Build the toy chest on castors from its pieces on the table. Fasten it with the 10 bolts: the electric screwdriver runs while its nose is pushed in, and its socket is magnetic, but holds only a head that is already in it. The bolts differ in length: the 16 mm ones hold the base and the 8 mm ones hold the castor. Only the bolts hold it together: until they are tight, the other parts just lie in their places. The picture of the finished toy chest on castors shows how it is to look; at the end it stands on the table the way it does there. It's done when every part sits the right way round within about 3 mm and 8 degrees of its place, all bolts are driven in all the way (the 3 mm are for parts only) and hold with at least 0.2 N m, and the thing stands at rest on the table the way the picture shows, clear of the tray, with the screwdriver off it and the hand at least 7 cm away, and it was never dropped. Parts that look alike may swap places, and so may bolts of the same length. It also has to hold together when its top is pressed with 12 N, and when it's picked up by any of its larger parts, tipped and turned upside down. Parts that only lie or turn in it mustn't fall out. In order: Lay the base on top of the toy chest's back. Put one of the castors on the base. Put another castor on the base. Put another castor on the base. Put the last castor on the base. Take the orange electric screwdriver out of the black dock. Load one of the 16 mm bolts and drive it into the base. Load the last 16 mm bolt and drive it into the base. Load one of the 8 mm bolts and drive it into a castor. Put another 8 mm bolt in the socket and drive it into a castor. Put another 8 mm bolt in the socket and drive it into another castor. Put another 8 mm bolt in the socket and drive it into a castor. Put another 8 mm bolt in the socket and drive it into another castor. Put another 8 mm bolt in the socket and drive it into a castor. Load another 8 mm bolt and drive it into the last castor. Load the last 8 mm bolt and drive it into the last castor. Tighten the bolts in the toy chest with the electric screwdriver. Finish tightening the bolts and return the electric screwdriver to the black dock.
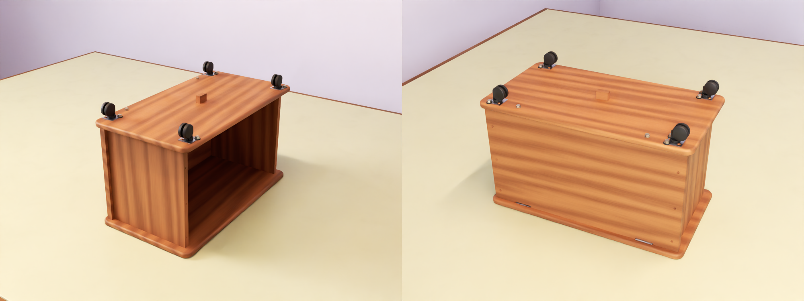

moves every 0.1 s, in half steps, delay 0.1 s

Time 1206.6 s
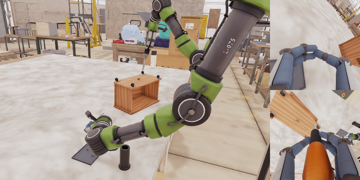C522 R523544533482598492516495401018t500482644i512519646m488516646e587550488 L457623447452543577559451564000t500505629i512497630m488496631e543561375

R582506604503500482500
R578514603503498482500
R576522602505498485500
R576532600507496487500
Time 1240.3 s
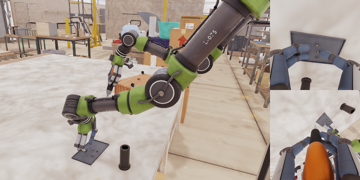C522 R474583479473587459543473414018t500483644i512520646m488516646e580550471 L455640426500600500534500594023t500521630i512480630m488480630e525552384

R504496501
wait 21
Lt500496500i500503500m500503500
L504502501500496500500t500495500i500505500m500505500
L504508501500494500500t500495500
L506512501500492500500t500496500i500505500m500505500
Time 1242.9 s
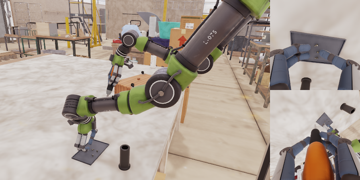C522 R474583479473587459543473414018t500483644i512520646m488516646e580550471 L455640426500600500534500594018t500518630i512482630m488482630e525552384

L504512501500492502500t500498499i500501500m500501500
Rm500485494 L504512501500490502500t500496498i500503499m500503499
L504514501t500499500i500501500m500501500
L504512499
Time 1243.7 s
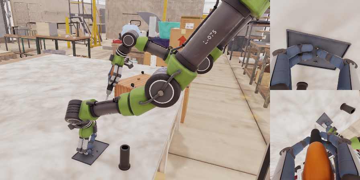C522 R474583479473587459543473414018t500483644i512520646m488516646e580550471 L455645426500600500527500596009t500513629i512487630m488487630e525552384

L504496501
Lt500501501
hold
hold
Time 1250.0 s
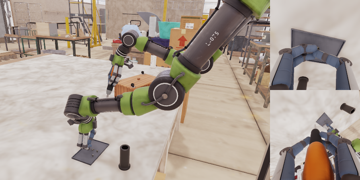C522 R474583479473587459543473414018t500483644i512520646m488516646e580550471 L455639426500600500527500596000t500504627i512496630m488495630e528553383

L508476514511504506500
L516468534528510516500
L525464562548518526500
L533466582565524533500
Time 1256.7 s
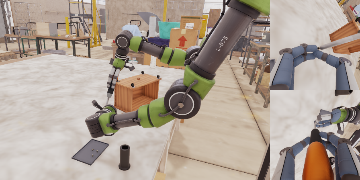C522 R475587479473588460497458409018t500483644i512520646m488516646e574546471 L467621464475551582567448553000t500503628i512497630m488496631e540559381

R503502496
R502500500503492505500 Lt500500501m500501499
R502498502505482507500
R502496502503490505500
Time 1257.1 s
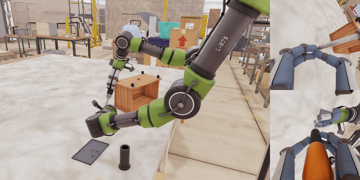C522 R475588479472588460499459409018t500483644i512520646m488516646e574546471 L467621464475551582567448553000t500504628i512496630m488496631e540559381

R502496500497508495500 Lt500498499i500502499m500503499
R502496498494526491500 Lt500500499i500501499m500502499
R505496497492530488500 Lt500498499i500502499m500503499
R507498497497514495500
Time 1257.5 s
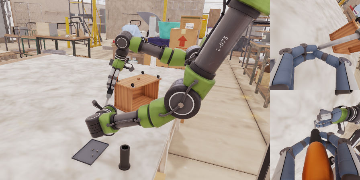C522 R475588479472588460494457410018t500483644i512519646m488516646e574546471 L467621464475551582567448553000t500504628i512496630m488496631e540559381

R506498499501492504500 Lm500503498
R506498501506474511500
R503498505509468514500 L504496501t500498499
R502498502505484507500
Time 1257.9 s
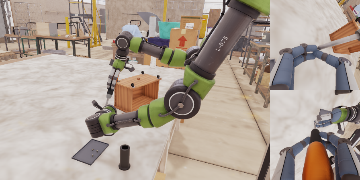C522 R475588478472587460499458409018t500483644i512519646m488516646e574546471 L467621464475551582567448553000t500503628i512496631m488496631e540559381

R500500500499508496500 Lt500501501i500500499m500501500
R500500498494522491500 Lt500501500
R502498498494520491500 Lt500497498i500503498m500504498
R504496499497512495500 Lt500497498m500503498
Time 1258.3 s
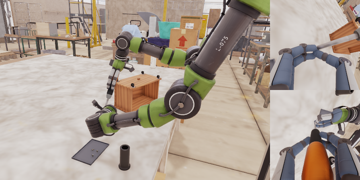C522 R475588479472587460496458410018t500483644i512519646m488516646e574546471 L467621464475551582567448553000t500504629i512495631m488496631e540559381

R504496501 Lm500503498
Lt500498499
hold
L502498500
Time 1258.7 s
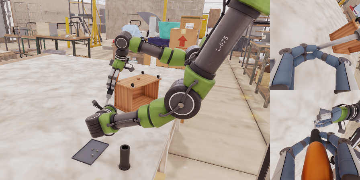C522 R475588479472588460492457410018t500483644i512519646m488516646e574546471 L467621464475551582567448553000t500503628i512496630m488496631e540559381

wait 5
Rt500520491
hold
hold
hold
hold
Li500502499
L502498498t500499500
L502502498m500502499
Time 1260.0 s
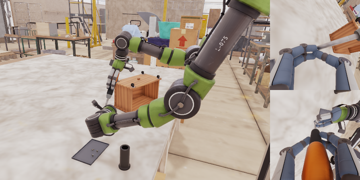C522 R475588479472588460492457410018t500483644i512520646m488516646e574546471 L467621464475551582567448553000t500503628i512496631m488496631e540559381

L501506496i500501499
L501510494
L500512492t500499500
L502514492t500502501i500499500m500500499
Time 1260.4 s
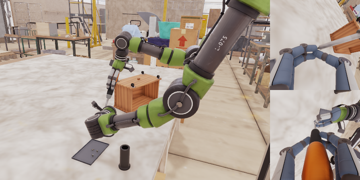C522 R475588479472588460492457410018t500483644i512519646m488516646e574546471 L467622463475551582567448553000t500503629i512497630m488496631e539559381

L501510494i500499501
Ri500481493 L504496501t500501500
hold
Li500501500m500501500
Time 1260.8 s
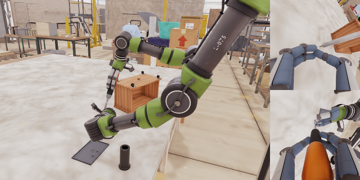C522 R475588479472588460492457410018t500483644i512520646m488516646e574546471 L467624462475551582567448553000t500505629i512496631m488495631e537558381

hold
hold
hold
hold
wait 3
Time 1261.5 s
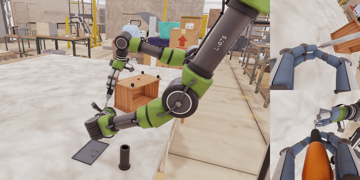C522 R475588479472588460492457410018t500483644i512520646m488516646e574546471 L467623463475551582567448553000t500505629i512497631m488496631e538558381

hold
hold
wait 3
R504494501
R506488503
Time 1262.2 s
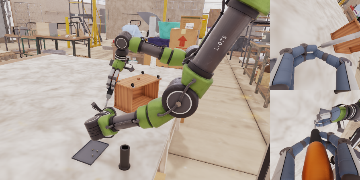C522 R475588479472588460492457410018t500483644i512520646m488516646e574546471 L467623463475551582567448553000t500505629i512497631m488496631e538558381

R509478508
R515460517502496500500
R522444533508488500500
R534432556517478497500
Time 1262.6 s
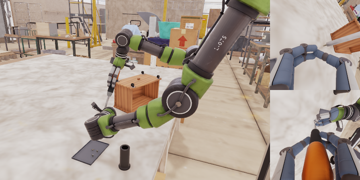C522 R476584480473588461493458410018t500483644i512520646m488516646e574546471 L467623463475551582567448553000t500505629i512497631m488496631e538558381

R543428574524468494500
R550430587526464493500
R553432592528460491500
R553434592530460494500
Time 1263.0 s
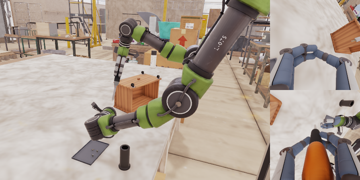C522 R483573493482593468509470405018t500483644i512520646m488516646e574545474 L467623463475551582567448553000t500505629i512497631m488496631e538558381

R554434590530460494500
R557436586530460494500
R556438588530460492500
R555438586530460492500
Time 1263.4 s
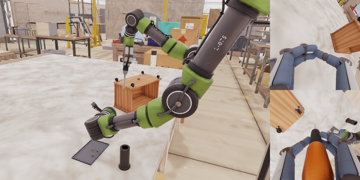C522 R493562508492598482531485406018t500483644i512520646m488516646e575546478 L467623463475551582567448553000t500505629i512497631m488496631e538558381

R547444583528464493500
R536470564521472496500
R527500542513482496500
R516518521507490497500
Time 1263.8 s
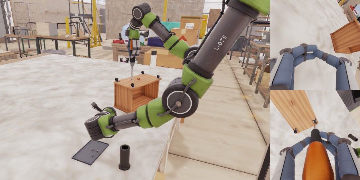C522 R500555521498600496549497413018t500483644i512520646m488516646e577546482 L467623463475551582567448553000t500505629i512497631m488496631e538558381

R509518508
hold
hold
hold
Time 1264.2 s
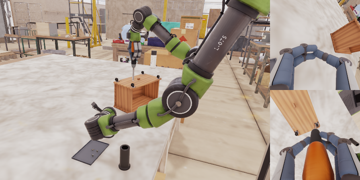C522 R501558523499600498551498414018t500483644i512520646m488516646e579548482 L467623463475551582567448553000t500505629i512497631m488496631e538558381

hold
hold
hold
hold
hold
hold
Ri500481492
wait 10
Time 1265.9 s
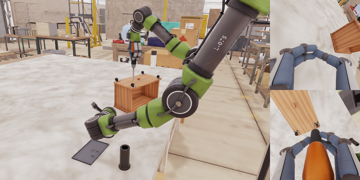C522 R501558523499600498551498414018t500483644i512520646m488516646e579548482 L467623463475551582567448553000t500505629i512497631m488496631e538558381

hold
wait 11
R504498501
R506508501
R506518503
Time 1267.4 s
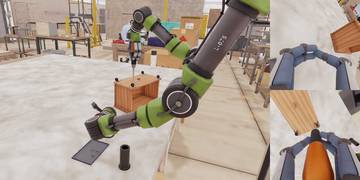C522 R501558523499600498551498414018t500483644i512520646m488516646e579548482 L467623463475551582567448553000t500505629i512497631m488496631e538558381

R506524501
R504522499
R503520496
R501518496
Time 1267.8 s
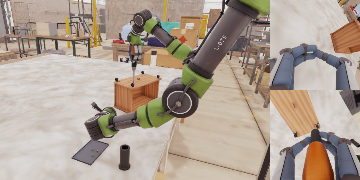C522 R502563524499600498551498414018t500483644i512520646m488516646e581549482 L467623463475551582567448553000t500505629i512497631m488496631e538558381

hold
hold
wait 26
R504498499
R504500499
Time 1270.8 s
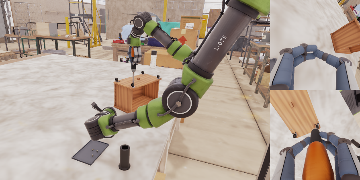C522 R502565523499600498551498414018t500483644i512520646m488516646e582550481 L467623463475551582567448553000t500505629i512497631m488496631e538558381

R505502497
R502502498
R502504498
R502506498
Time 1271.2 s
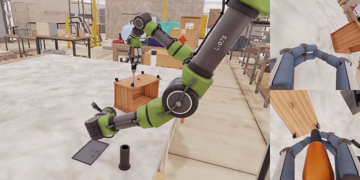C522 R502566523499600498551499414018t500483644i512520646m488516646e583550481 L467623463475551582567448553000t500505629i512497631m488496631e538558381

hold
hold
hold
hold
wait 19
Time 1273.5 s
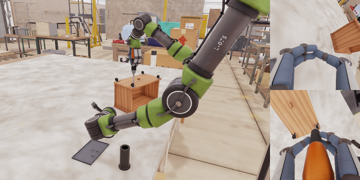C522 R502567523499600498551498414018t500483644i512520646m488516646e583550481 L467623463475551582567448553000t500505629i512497631m488496631e538558381

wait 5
R502498500
R502504500
R502512500
R504520499
R504524499t500519492
R504524499 L500498500
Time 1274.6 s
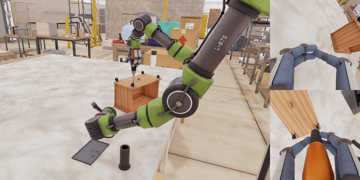C522 R502568523499600498551499414018t500483644i512520646m488516646e583550481 L467623463475551582567448553000t500505629i512497631m488496631e538558381

R504524501
R504526501
R504528501i500483495m500484494
Rt500519492
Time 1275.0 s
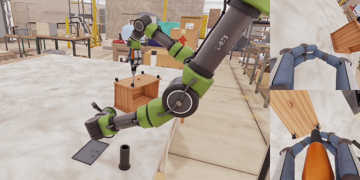C522 R502568523498600498551499414018t500483644i512520645m488516646e583550480 L467623462475551582567448553000t500505629i512497631m488496631e537558381

hold
R504526499
hold
hold
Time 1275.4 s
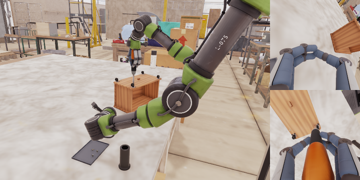C522 R502569523499600498551499414018t500483644i512520646m488516646e583550481 L467623462475551582567448553000t500505629i512497631m488496631e537558381

hold
hold
hold
hold
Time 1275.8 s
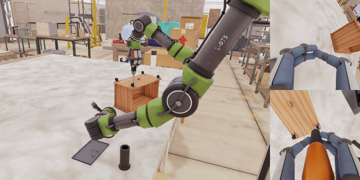C522 R502569523499600498551499414018t500483644i512520646m488516646e583550481 L467623462475551582567448553000t500505629i512497631m488496631e537558381

hold
hold
R504526499
hold
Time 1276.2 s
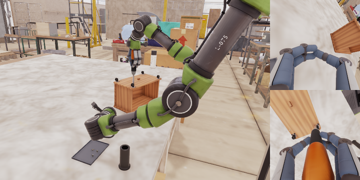C522 R502569523499600498551499414018t500483644i512520646m488516646e583550480 L467623462475551582567448553000t500505629i512497631m488496631e537558381

hold
hold
hold
R506526499
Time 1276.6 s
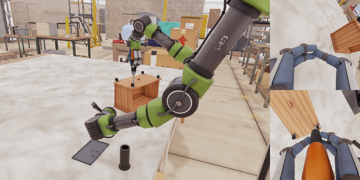C522 R501569523499600498551499414018t500483644i512520646m488516646e583550480 L467623462475551582567448553000t500505629i512497631m488496631e537558381

hold
hold
hold
R504526501
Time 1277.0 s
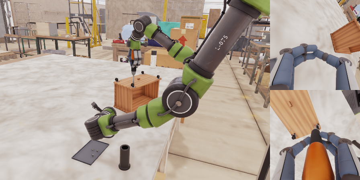C522 R502569523499600498551499414018t500483644i512520646m488516646e583551480 L467623462475551582567448553000t500505629i512497631m488496631e537558381

hold
hold
hold
hold
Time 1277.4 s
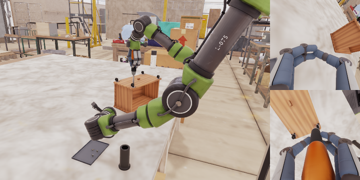C522 R501569523498600498552499414017t500484644i512522647m488515646e583551480 L467623462475551582567448553000t500505629i512497631m488496631e537558381

R508526500
hold
hold
hold
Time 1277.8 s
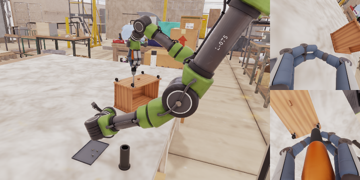C522 R501569523498600498551500414017t500484644i512522647m488514646e584551480 L467623462475551582567448553000t500505629i512497631m488496631e537558381

hold
hold
hold
R508528502t500517493i500482494m500488495
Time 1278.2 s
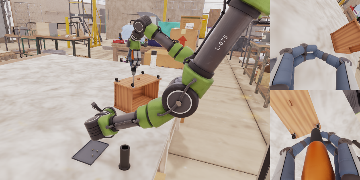C522 R501569523498600498551500414017t500484644i512522647m488514646e584551480 L467623462475551582567448553000t500505629i512497631m488496631e537558381

R508524502t500508497i500492498m500494498
R508522502t500499500i500500501m500501500
R508520500t500498500i500501500m500502500
R508518500t500497500i500503500m500503500
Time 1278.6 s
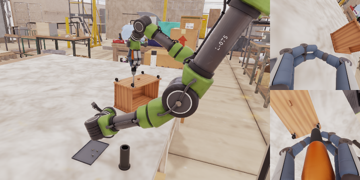C522 R501569523498600498551499414020t500482644i512523647m488515646e584551480 L467623462475551582567448553000t500505629i512497631m488496631e537558381

Rt500497500i500503499m500504500
R506516499t500495500i500504499m500508500
Rt500494501i500501500m500509500
R504518499t500496501i500499500m500506500
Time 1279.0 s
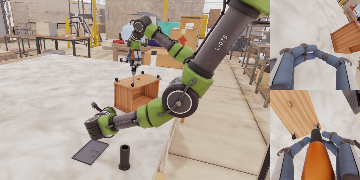C522 R502569523498600498551499414029t500478644i512527646m488521646e584551480 L467623463475551582567448553000t500505629i512497631m488496631e537558381

R504520499
Rt500499501m500500501
R506518499500500498500
R508518500501500496500
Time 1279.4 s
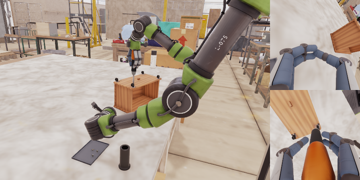C522 R501569523498600498551499414034t500474645i512525646m488526647e584551480 L467623463475551582567448553000t500505629i512497631m488496631e538558381

R508516500
R508516502501500494500t500502500i500499500m500497500
Rt500505500i500495500m500494500
Rt500505500m500494500
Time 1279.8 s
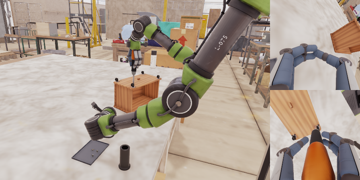C522 R502569524500600500551499414032t500475645i512525646m488524647e583551480 L467623463475551582567448553000t500505629i512497631m488496631e537558381

Rt500505500i500495500m500494500
Rt500505500i500501500m500499499
Rt500505500i500501500
Rt500502499i500497499m500496499
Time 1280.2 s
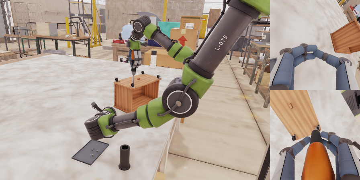C522 R502569523501600500551499414024t500481646i512523647m488521647e583550480 L467623463475551582567448553000t500505629i512497631m488496631e538558381

Rt500509496i500490497m500489497
Rt500517492i500484495m500482494
R506518499t500521490i500482494m500480493
hold
